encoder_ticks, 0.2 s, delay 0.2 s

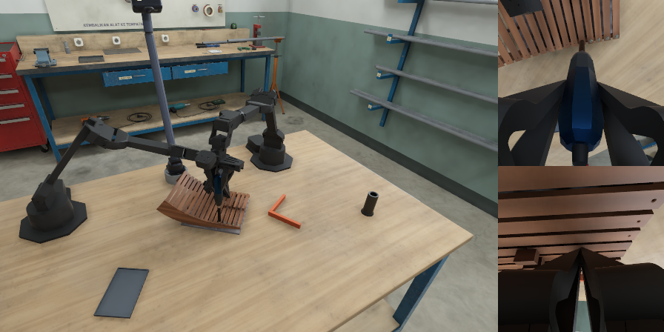R joints 75 41 69 -22 40 38, 267 126 48, 37 45 -82, -77 64 0, 0. L joints 54 30 53 0 86 0, 376 36 197, 11 -16 -98, 81 59 0, 27. Camera 1048 -253 751, -72 43 -54, 49 87 4
2905,2510,2838,1794,2498,2483,0,2662,2384,2654,2048,3027,2050,27

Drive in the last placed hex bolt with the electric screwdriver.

2905,2510,2838,1794,2498,2483,0,2662,2387,2652,2048,3026,2050,22
